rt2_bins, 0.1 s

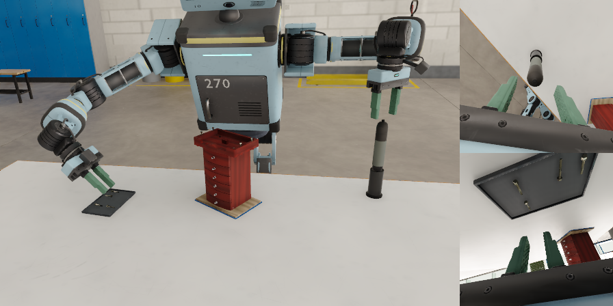R 566 -291 76, 7 70 -71, -99 16 6, 24. L 380 487 263, 0 0 -100, 64 -77 0, 62. Base. Camera 1449 275 575, -90 -20 -38, -20 98 -4

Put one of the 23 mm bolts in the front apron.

0 128 126 121 128 125 130 205 128 128 128 128 128 128 112 128 128 128
